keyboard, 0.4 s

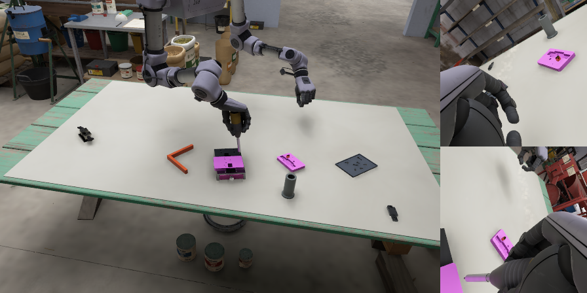R 72 633 1002, 22 94 -27, 79 -1 61, 22, tips 15 27 124, 22 65 126, 5 63 125, -12 57 122, -31 59 109. L 388 705 1329, 2 98 -19, -19 19 96, 1, tips 15 -35 108, 22 -58 110, 5 -44 74, -11 -40 66, -27 -38 59. Base. Camera 827, 1 58 82, 100 -1 0

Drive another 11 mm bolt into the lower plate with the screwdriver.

R> a35 f14 s8 k2 e4 j7 x15 L> a1 w6 i1 e1
